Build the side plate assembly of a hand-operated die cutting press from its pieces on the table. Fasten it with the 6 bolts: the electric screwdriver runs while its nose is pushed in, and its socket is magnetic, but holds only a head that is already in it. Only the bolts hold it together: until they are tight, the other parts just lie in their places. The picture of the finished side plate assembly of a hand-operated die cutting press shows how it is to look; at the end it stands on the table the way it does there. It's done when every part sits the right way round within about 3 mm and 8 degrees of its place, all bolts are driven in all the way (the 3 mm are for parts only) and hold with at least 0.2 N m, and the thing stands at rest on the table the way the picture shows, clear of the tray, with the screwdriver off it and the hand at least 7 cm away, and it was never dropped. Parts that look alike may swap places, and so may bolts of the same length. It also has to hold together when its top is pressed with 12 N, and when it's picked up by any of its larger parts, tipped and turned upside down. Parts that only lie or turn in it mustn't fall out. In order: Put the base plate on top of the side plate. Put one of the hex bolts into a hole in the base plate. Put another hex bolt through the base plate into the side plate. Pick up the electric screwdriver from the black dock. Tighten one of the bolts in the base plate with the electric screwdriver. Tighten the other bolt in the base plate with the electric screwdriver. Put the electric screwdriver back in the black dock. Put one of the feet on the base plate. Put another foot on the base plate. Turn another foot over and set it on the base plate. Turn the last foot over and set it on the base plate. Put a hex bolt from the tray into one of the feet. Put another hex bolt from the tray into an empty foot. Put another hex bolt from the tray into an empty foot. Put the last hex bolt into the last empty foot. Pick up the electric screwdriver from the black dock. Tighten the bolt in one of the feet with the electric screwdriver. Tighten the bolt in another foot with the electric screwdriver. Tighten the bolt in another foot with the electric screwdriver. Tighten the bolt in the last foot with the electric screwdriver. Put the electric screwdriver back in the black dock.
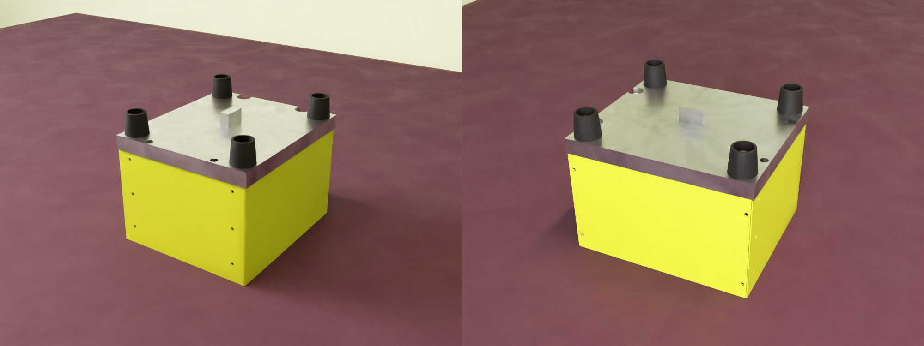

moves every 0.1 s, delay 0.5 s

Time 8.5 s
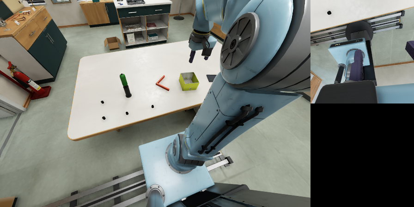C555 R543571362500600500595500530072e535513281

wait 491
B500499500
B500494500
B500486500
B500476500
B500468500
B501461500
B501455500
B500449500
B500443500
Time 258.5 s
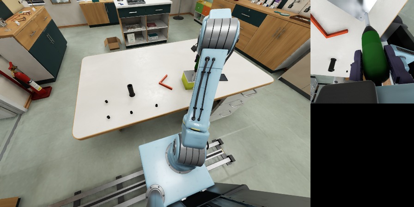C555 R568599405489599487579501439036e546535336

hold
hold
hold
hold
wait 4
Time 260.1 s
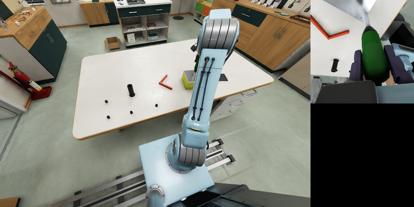C555 R568599405488598487574501433036e546535336

R502499501501512500500
hold
R501498500500501500500
hold
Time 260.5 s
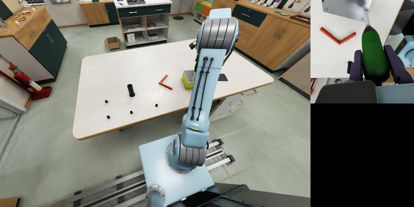C555 R569598406485598491554501416036e545535336

R500499500
hold
hold
hold
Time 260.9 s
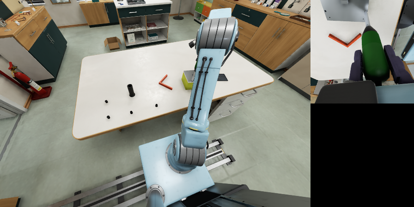C555 R570598406483598494539501408036e545535336

hold
hold
hold
hold
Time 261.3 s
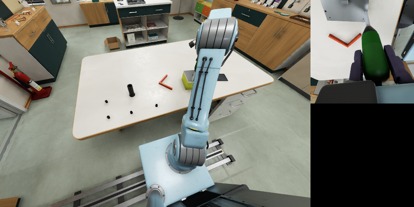C555 R570598406483598494538501408036e545535336

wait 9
R500498501
hold
R500499500
hold
hold
hold
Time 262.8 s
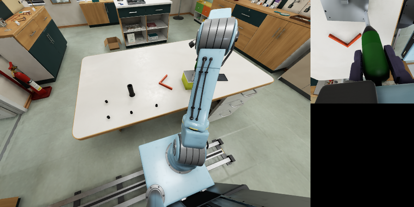C555 R570598407483598494539501408036e545535336

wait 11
R500500500
R500502500
R500502500
R500501500
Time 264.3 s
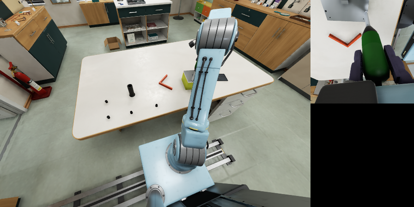C555 R570598407484598494539501408036e545535336

hold
hold
R500499499
hold
R500499498
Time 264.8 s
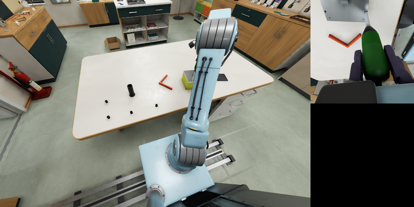C555 R570599407483598494538500408036e545535337

hold
hold
R500499499
hold
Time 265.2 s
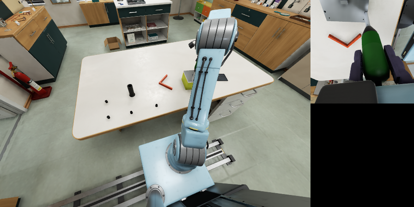C555 R570599406483598494539501408036e545535336

hold
hold
hold
hold
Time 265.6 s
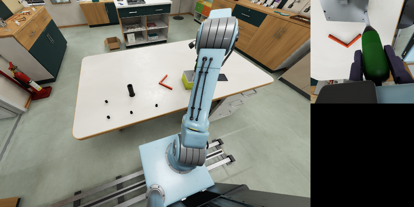C555 R570599406484598494539501408036e545534336

hold
hold
hold
hold
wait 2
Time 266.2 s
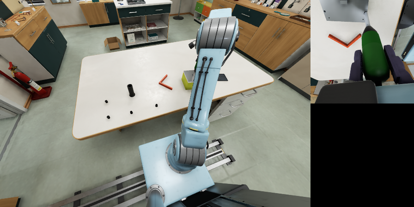C555 R570599406484598495539501408036e545534336

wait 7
R500500499
hold
R500501499498500500500
hold
hold
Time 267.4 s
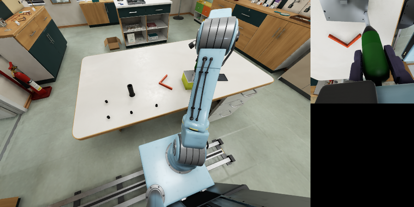C555 R570599406484598494539501408036e545534336

hold
hold
hold
hold
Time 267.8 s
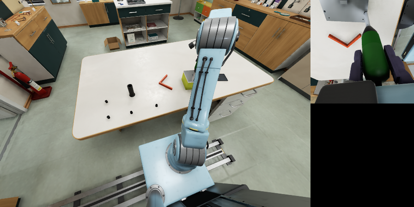C555 R570599406484598494539501408036e545534336

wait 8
R501501500
hold
R501500500
hold
R500500500
R500500501
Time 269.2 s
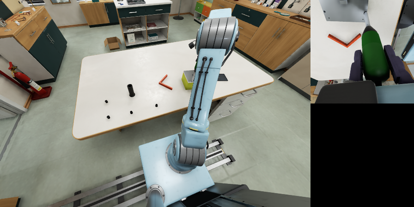C555 R570599406483598494539501408036e545534336

hold
hold
R500500499
hold
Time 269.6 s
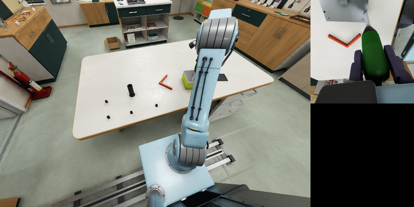C555 R570599406483598493539500408036e545535336

R500500499
R500500499
hold
hold
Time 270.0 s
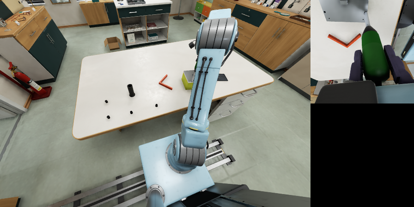C555 R570599406483598493539500408036e545535337

hold
hold
hold
hold
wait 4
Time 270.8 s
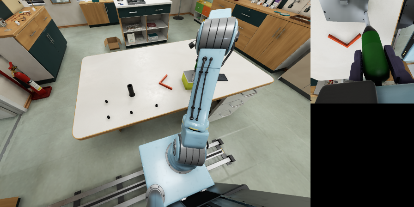C555 R570599406483598494539501408036e545535336

hold
hold
hold
hold
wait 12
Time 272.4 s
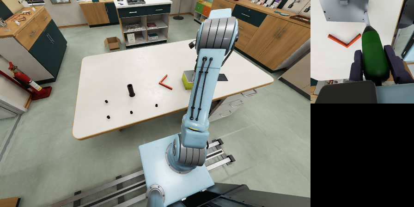C555 R570599406483598494539501408036e545535336

hold
hold
hold
hold
hold
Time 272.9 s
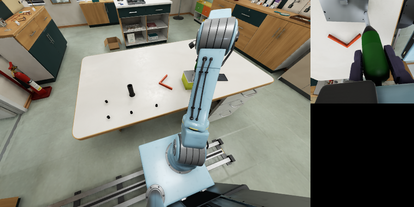C555 R570599406483598494539501408036e545535336

hold
hold
hold
hold
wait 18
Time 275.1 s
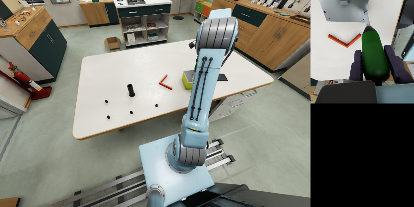C555 R570599406483598494539500408036e545535336

hold
hold
hold
hold
hold
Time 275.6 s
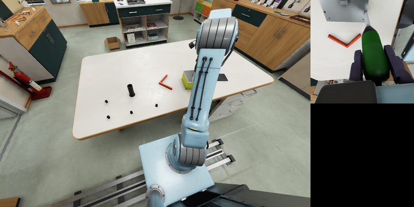C555 R570599406483598494539500408036e545535336

hold
hold
hold
hold
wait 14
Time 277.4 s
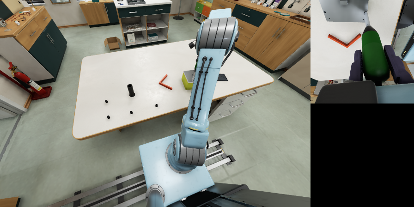C555 R570599406483598494539500408036e545535336

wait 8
R499500499
hold
hold
hold
hold
hold
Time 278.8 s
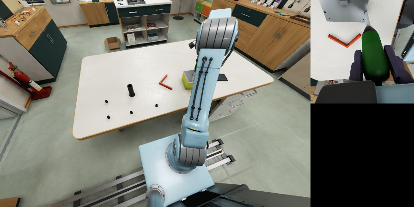C555 R570599406483598494539500408036e545535336

R501500500
hold
hold
hold
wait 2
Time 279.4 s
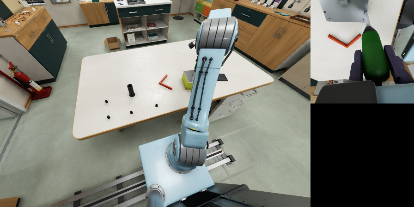C555 R570599406484598494539500408036e545535336

hold
hold
hold
hold
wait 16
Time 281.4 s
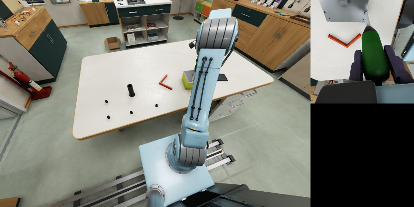C555 R570599406483598493539500408036e545535336

hold
hold
hold
hold
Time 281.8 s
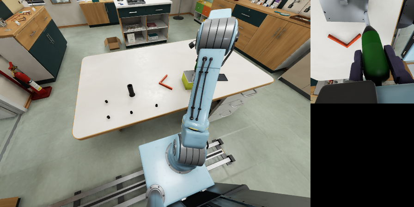C555 R570599406483598493539500408036e545535336

hold
hold
hold
hold
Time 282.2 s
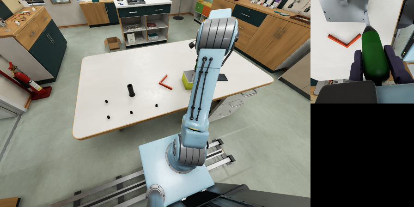C555 R570599406483598493539500408036e545535336

hold
hold
hold
hold
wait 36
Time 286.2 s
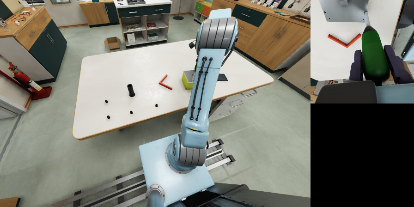C555 R570599406483598493539500408036e545535336

hold
hold
hold
hold
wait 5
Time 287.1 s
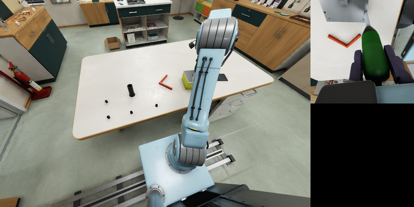C555 R570599406483598493539500408036e545535336

hold
R500501500
R500503500
R500504500
R500504500
R500504500
hold
R500504500
hold
R499505500500500500500
hold
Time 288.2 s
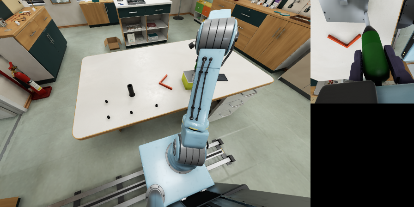C555 R570599406483598493539500408036e545535337

hold
R500504500
R500505500
hold
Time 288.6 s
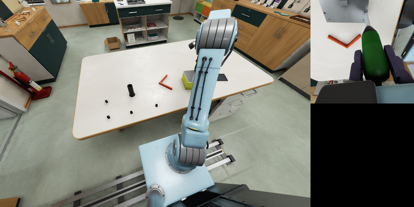C555 R570600406484598493539500408036e545535337

hold
hold
hold
hold
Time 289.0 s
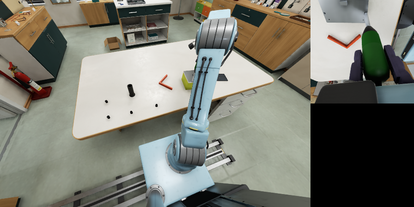C554 R570600406484598493538500408036e545535337

hold
hold
hold
hold
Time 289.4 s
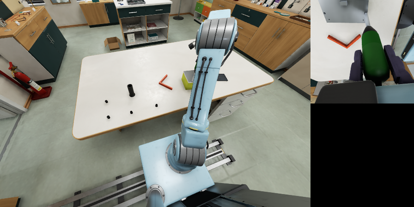C554 R570600406484598493538500408036e545535337

hold
hold
hold
hold
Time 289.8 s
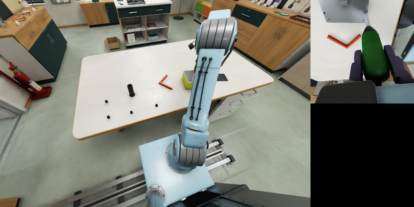C555 R570600406484598493538500408036e545535337

hold
R499502500
R500497500
R500497499
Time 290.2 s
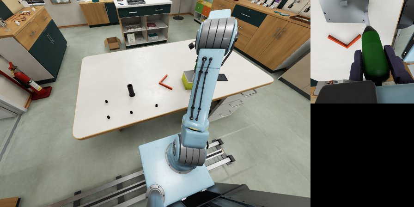C554 R570600406484598494538500408036e545535337

R499499499
R499499499
hold
hold
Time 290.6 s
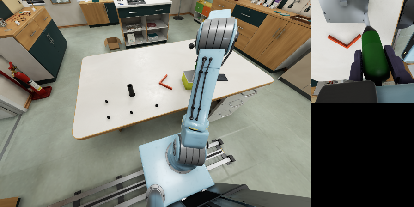C555 R570600406484598493538500408036e545535337

hold
R500500500
R501500501
hold
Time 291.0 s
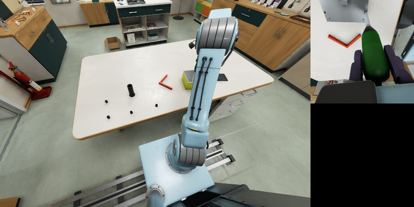C555 R570599406484598494539500408036e545535336

hold
hold
hold
hold
hold
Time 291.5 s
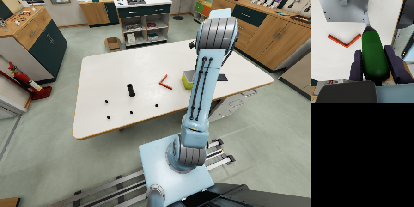C555 R570599406483598493539500408036e545535336

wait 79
R499500501
hold
hold
R499500500
hold
hold
R500500500
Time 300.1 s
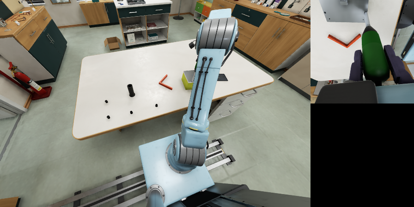C555 R570599406484598493538500408036e545535337

hold
hold
hold
hold
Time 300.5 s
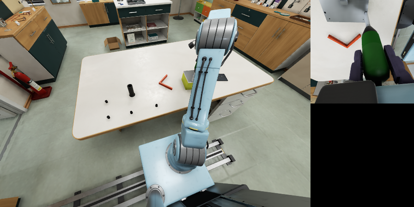C555 R570599406484598493539500408036e545535337

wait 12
R500499500
R500498500
R500497500
R499497500
hold
hold
hold
hold
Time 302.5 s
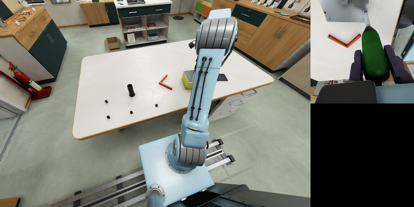C555 R570599406484598493539500408036e545535336

hold
hold
hold
hold
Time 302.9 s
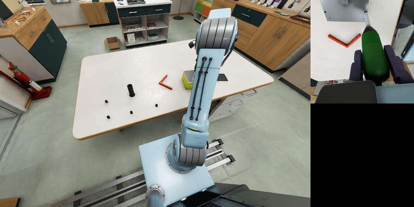C555 R570598406484598493539500408036e545535336

hold
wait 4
R500499500501500501500
hold
hold
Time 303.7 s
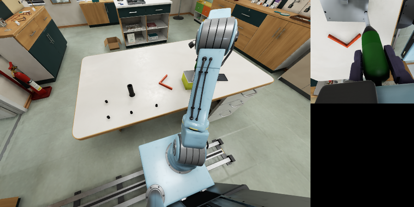C555 R570598406484598493539500408036e545535336

hold
R500501501
R500502501
hold
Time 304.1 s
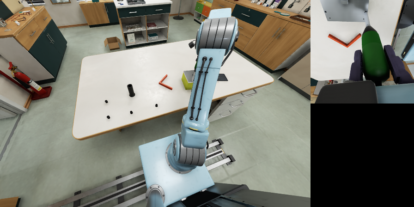C555 R570598406483598494539501408036e545535336

hold
hold
hold
hold
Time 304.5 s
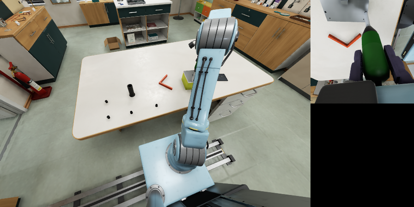C555 R570599406484598494539500408036e545535336

hold
hold
hold
hold
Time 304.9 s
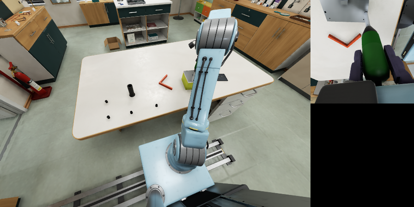C555 R570599406483598494539500408036e545535336

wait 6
R500500500
R500498500
hold
R500497500
hold
hold
hold
hold
hold
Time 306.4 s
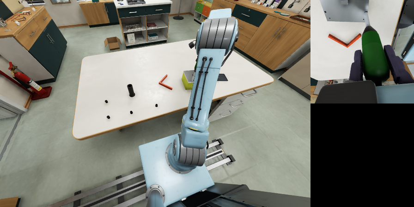C555 R570599406483598494539501408036e545535336

hold
hold
hold
hold
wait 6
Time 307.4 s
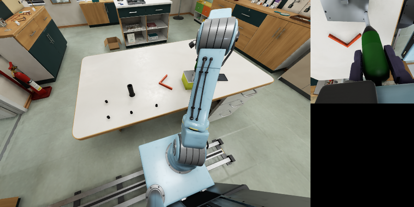C555 R570598406483598494539501408036e545535336

hold
hold
R501499499
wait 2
R500499500500500499500
